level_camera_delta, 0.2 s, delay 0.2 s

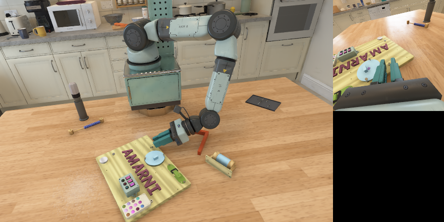R -73 533 610, -92 38 -11, -12 0 99, 16. Camera 575, -4 54 84, 100 7 0

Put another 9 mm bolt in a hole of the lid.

R489509498500499500500
